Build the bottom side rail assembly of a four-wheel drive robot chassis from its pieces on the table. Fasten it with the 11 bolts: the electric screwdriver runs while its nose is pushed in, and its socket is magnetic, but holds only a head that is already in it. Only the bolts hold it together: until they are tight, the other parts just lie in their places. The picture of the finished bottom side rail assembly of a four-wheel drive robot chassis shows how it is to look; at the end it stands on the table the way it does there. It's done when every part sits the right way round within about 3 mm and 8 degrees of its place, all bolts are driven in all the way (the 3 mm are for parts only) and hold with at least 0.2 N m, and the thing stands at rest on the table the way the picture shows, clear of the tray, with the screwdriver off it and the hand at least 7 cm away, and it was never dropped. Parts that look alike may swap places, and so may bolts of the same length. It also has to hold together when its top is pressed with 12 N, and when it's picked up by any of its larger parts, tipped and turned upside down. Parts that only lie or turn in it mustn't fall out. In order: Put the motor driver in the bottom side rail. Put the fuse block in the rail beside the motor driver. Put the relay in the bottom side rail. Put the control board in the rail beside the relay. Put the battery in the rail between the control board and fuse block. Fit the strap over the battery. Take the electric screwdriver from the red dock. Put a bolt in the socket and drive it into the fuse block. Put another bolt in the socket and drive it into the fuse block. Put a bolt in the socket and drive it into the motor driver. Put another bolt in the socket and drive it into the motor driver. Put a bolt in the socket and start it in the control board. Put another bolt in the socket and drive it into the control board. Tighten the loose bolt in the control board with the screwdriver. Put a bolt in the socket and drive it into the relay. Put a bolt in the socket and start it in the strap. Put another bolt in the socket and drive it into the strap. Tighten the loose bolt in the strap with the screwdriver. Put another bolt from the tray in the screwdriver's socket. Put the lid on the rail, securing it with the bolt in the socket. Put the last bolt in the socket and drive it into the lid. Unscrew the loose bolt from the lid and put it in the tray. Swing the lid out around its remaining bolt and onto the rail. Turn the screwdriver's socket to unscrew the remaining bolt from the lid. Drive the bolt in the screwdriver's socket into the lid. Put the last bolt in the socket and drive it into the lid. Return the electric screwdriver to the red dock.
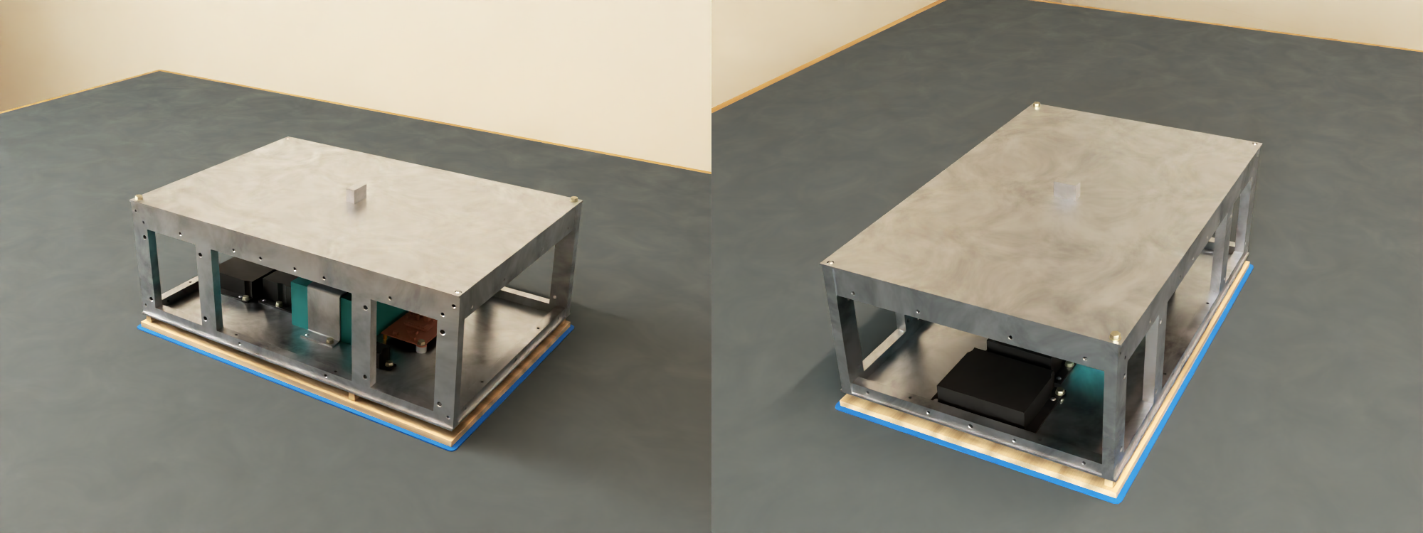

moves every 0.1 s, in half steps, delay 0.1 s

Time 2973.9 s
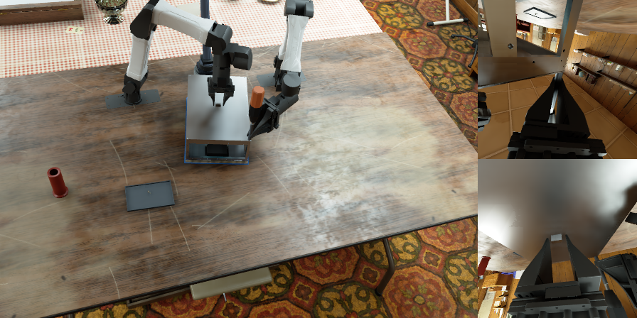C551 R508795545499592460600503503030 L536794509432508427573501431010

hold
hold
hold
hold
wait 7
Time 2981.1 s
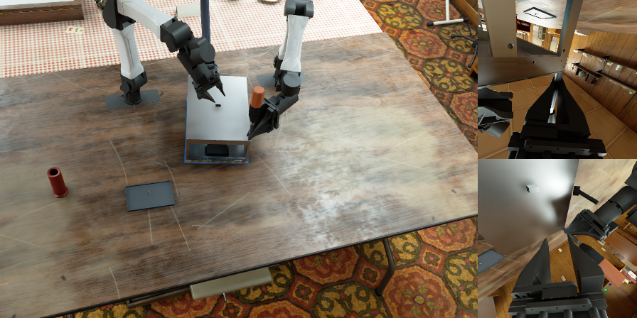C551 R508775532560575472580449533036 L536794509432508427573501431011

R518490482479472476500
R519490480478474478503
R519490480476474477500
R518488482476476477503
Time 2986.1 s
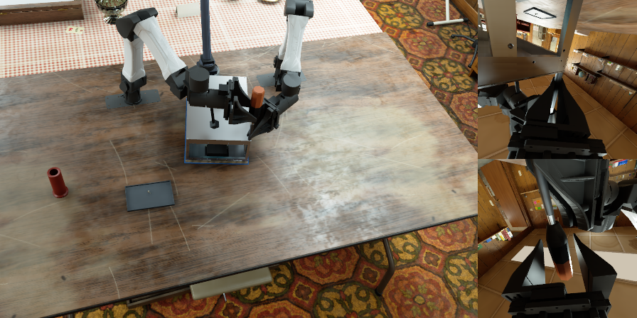C551 R536767509600501495505500600056 L536794509432508427573501431011

R504498500
R503500499500500500460
R500500500500500500460
R500500500500500500460
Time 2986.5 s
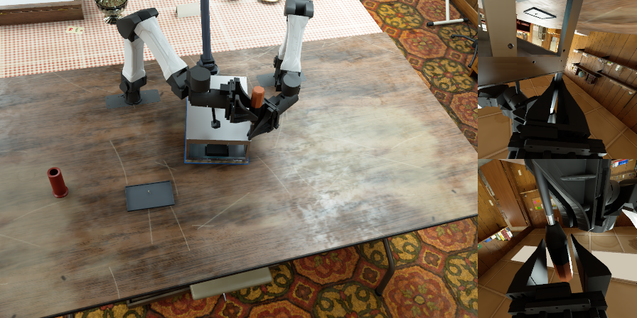C551 R537766509600501495505501600037 L536794509432508427573501431011

R500500500500500500490
R500500500500500500490
R502500501500498500490
hold
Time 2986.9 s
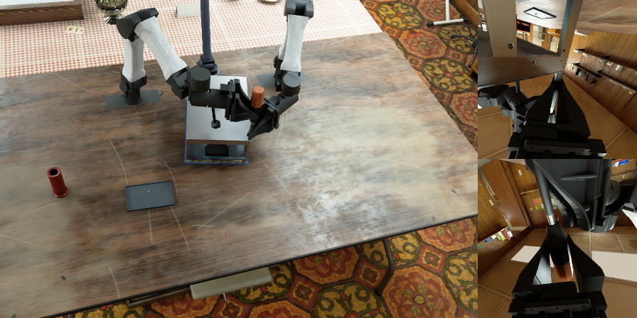C551 R537766509600501495505501600036 L536794509432508427573501431011

hold
R500500500
hold
hold
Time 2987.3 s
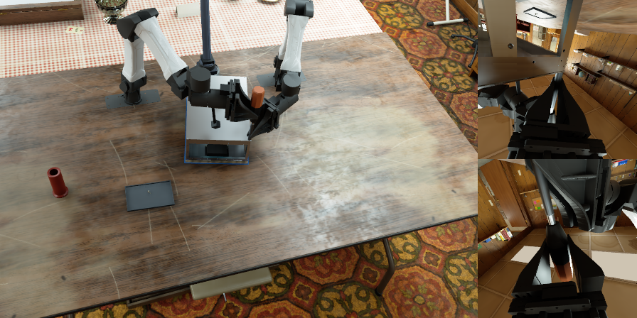C551 R537766509600501496504501600036 L537794509432508427573501431011

hold
hold
hold
hold
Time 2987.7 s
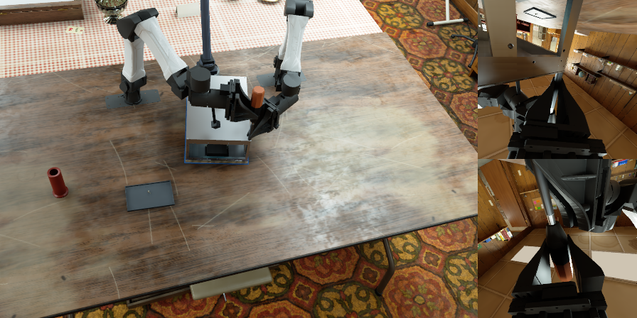C551 R537766509600501496504501600036 L537794509432508427573501431010

hold
hold
hold
hold
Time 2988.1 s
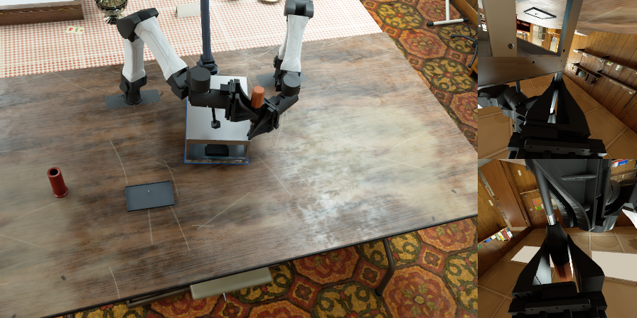C551 R537766509600501496504501600036 L537794509432508427573501431010

hold
hold
hold
hold
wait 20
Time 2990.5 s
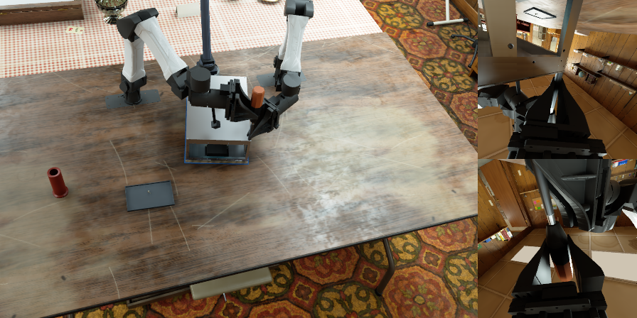C551 R537766509600501496504501600036 L537794509432508427573501431010

hold
hold
hold
hold
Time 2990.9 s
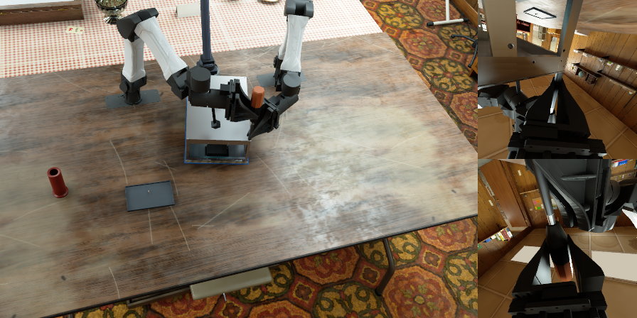C551 R537766509600501496504501600036 L537794509432508427573501431010

hold
hold
hold
hold
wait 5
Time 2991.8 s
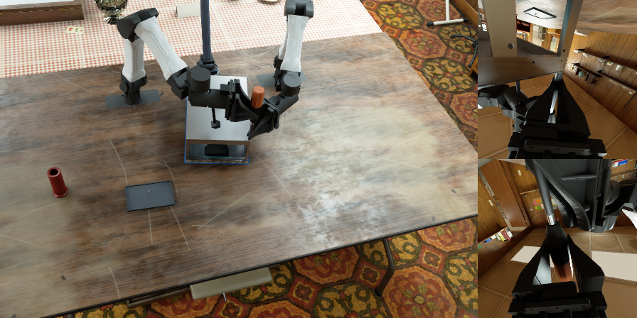C551 R537766509600501496504501600036 L537794509432508427573501431010

hold
hold
hold
hold
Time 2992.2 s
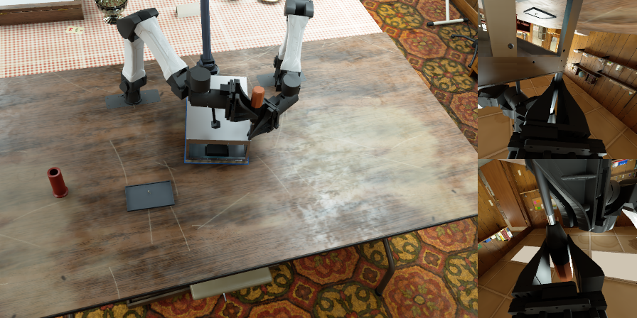C551 R537766509600501496504501600036 L537794509432508427573501431010

hold
hold
hold
hold
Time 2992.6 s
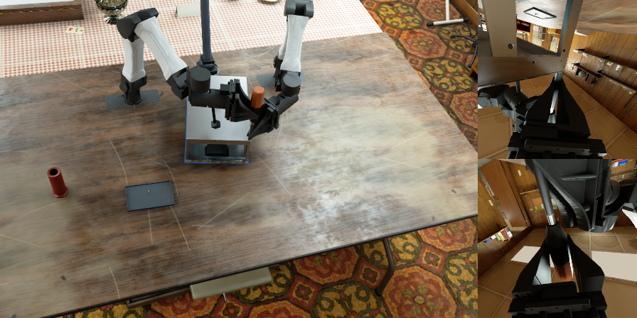C551 R537766509600501496504501600036 L537794509432508427573501431010

hold
hold
hold
hold
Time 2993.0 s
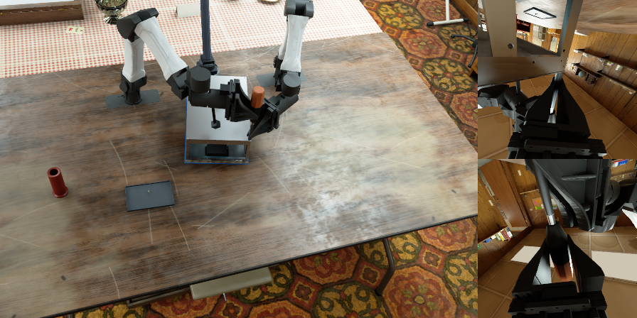C551 R537766509600501496504501600036 L537794509432508427573501431010

hold
hold
hold
hold
hold
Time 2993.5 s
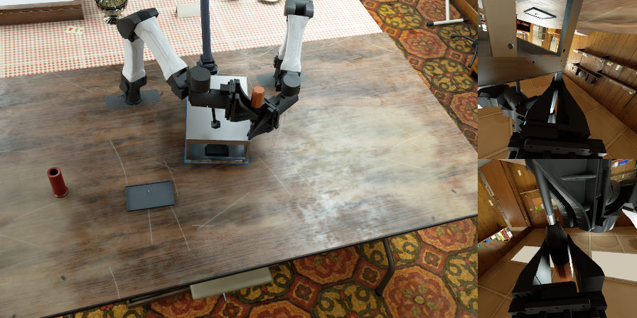C551 R537766509600501496504501600036 L537794509432508427573501431010

hold
hold
hold
hold
hold
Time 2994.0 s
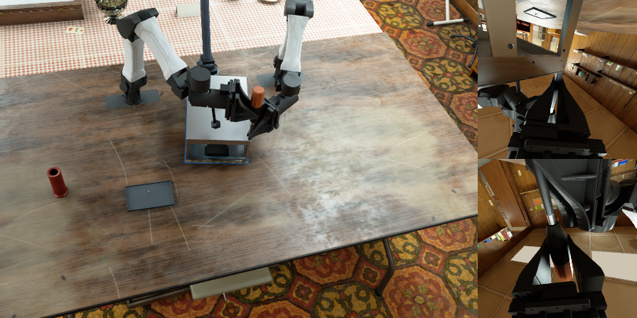C551 R537766509600501496504501600036 L537794509432508427573501431010

hold
hold
hold
hold
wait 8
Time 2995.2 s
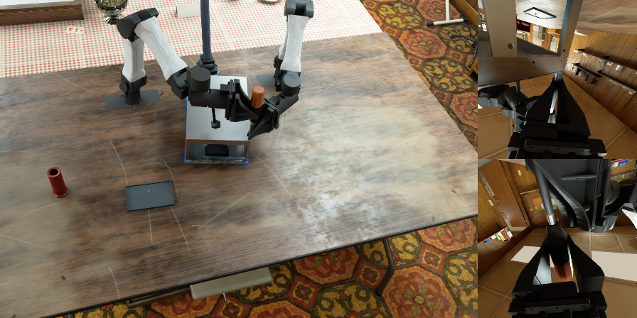C551 R537766509600501496504501600036 L537794509432508427573501431010

hold
hold
hold
hold
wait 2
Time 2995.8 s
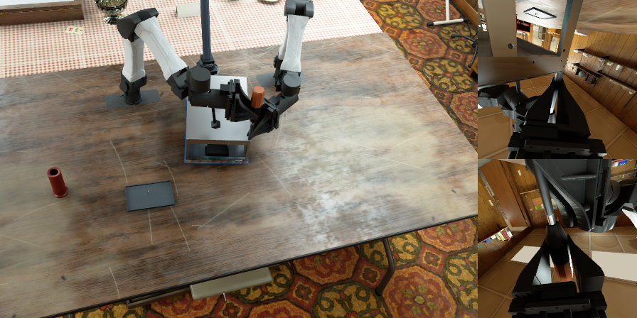C551 R537766509600501496504501600036 L537794509432508427573501431010

hold
hold
hold
hold
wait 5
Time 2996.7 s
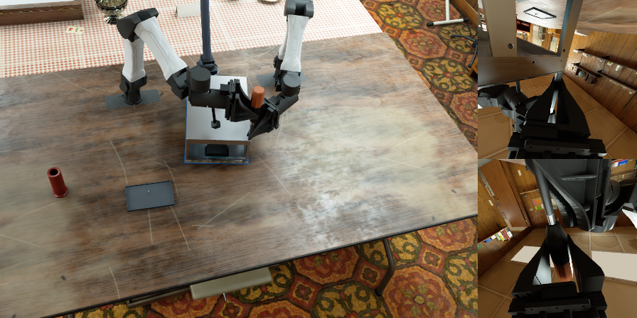C551 R537766509600501496504501600036 L537794509432508427573501431010

hold
hold
hold
hold
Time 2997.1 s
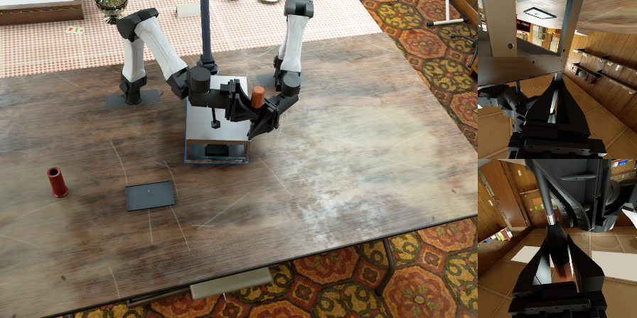C551 R537766509600501496504501600036 L537794509432508427573501431010

hold
hold
hold
hold
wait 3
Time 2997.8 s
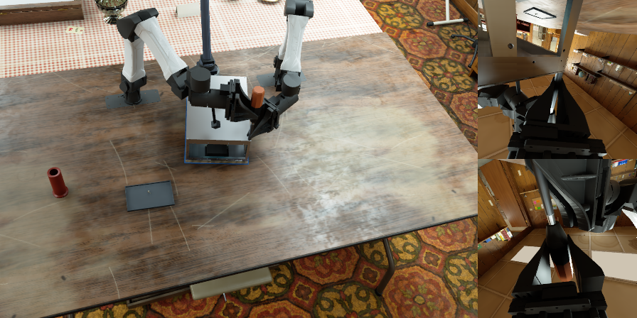C551 R537766509600501496504501600036 L537794509432508427573501431010

hold
hold
hold
hold
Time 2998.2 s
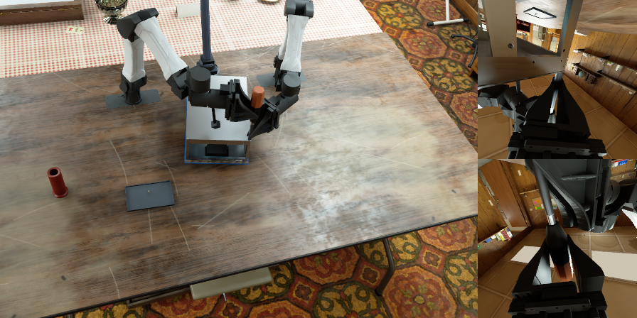C551 R537766509600501496504501600036 L537794509432508427573501431010

hold
hold
hold
hold
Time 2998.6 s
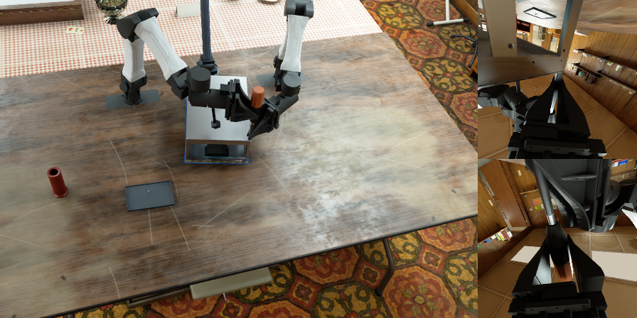C551 R537766509600501496504501600036 L537794509432508427573501431010

hold
hold
hold
hold
hold
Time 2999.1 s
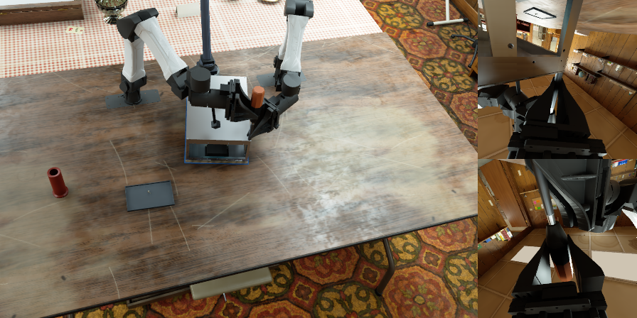C551 R537766509600501496504501600036 L537794509432508427573501431010

hold
hold
hold
hold
hold
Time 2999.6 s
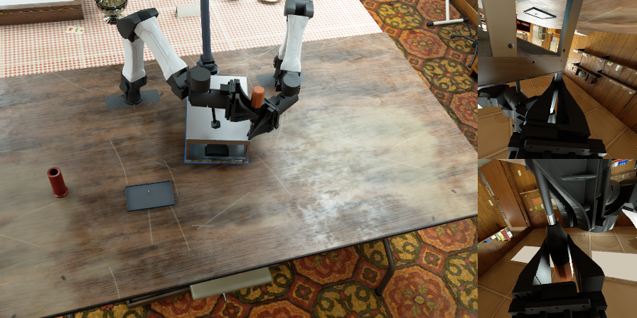C551 R537766509600501496504501600036 L537794509432508427573501431010

hold
hold
hold
hold
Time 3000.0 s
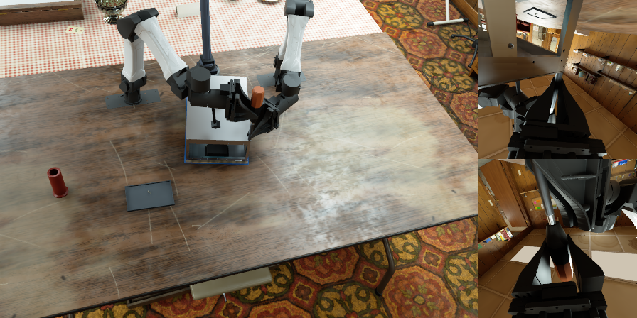C551 R537766509600501496504501600036 L537794509432508427573501431010

hold
hold
hold
hold
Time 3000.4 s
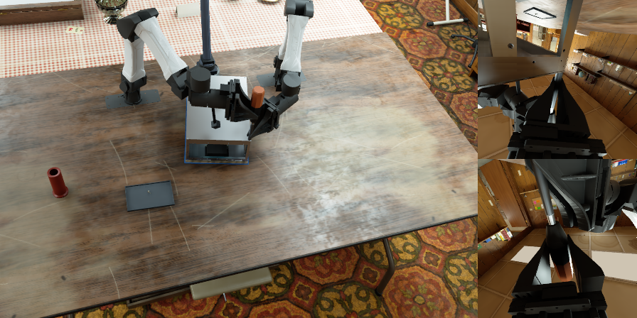C551 R537766509600501496504501600036 L537794509432508427573501431010

hold
hold
hold
hold
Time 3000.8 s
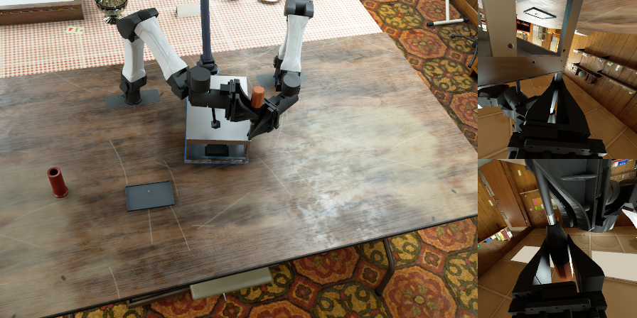C551 R537766509600501496504501600036 L537794509432508427573501431010

hold
hold
hold
hold
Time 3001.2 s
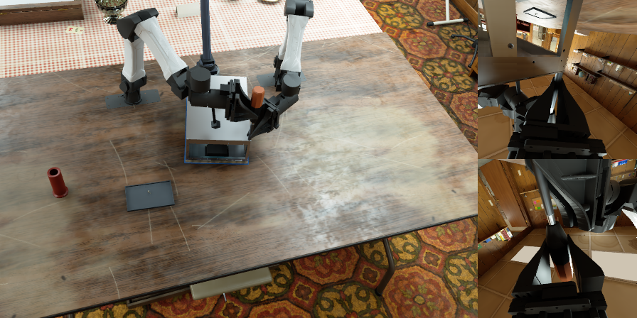C551 R537766509600501496504501600036 L537794509432508427573501431010

hold
hold
hold
hold
hold
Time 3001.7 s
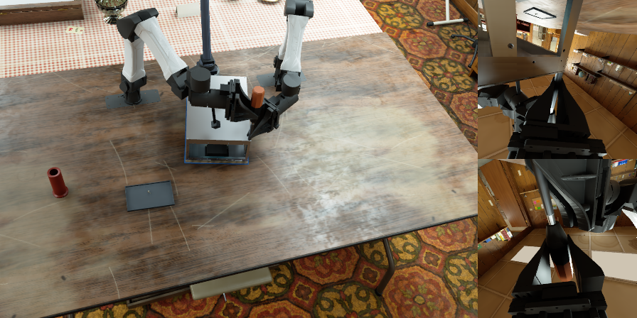C551 R537766509600501496504501600036 L537794509432508427573501431010

hold
hold
hold
hold
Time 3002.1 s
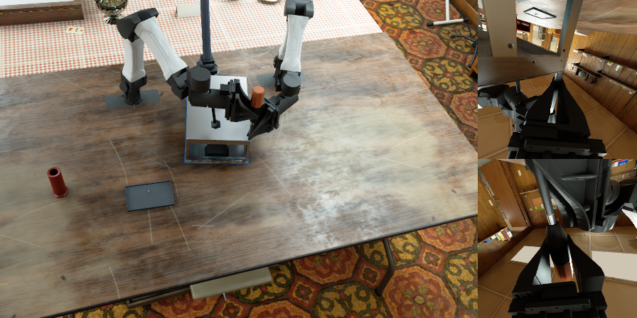C551 R537766509600501496504501600036 L537794509432508427573501431010

hold
hold
hold
hold
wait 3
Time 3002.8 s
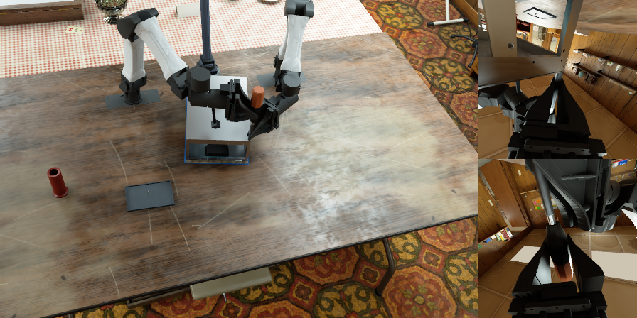C551 R537766509600501496504501600036 L537794509432508427573501431010

hold
hold
hold
hold
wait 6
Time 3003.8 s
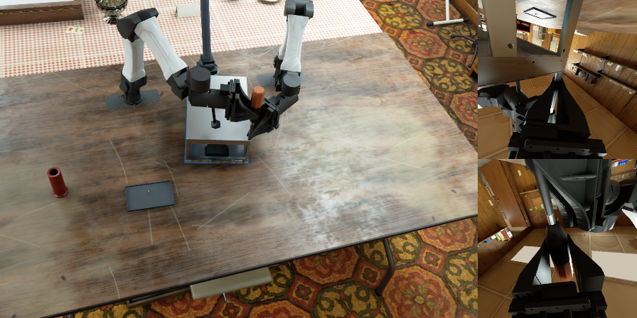C551 R537766509600501496504501600036 L537794509432508427573501431010

hold
hold
hold
hold
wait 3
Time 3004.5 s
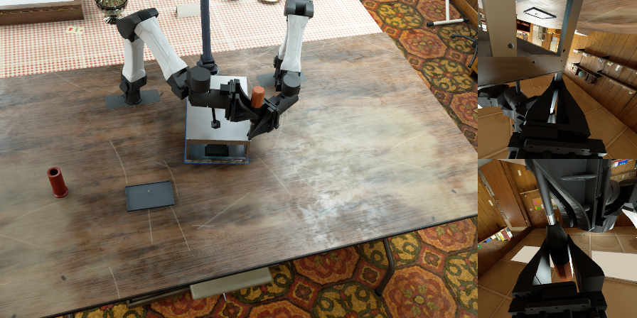C551 R537766509600501496504501600036 L537794509432508427573501431010

hold
hold
hold
hold
hold
